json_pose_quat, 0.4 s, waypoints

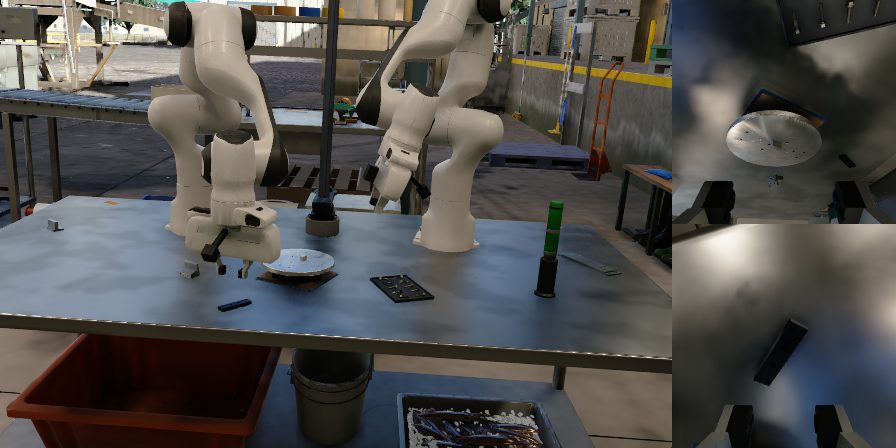R 605 -136 843, -1 -2 -100, -25 -97 2, 35. L 383 154 948, 6 -33 -94, 99 17 0, 58. Camera 1883 149 1309, -96 -6 -27, -7 100 4
{"right": {"position": [0.605, -0.136, 0.843], "rotation": [0.009, 0.992, -0.125, -0.005], "gripper": 0.035}, "left": {"position": [0.383, 0.154, 0.948], "rotation": [0.131, 0.634, 0.754, -0.112], "gripper": 0.058}}

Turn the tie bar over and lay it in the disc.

{"right": {"position": [0.607, -0.139, 0.817], "rotation": [0.001, 0.933, -0.359, 0.000], "gripper": 0.031}}
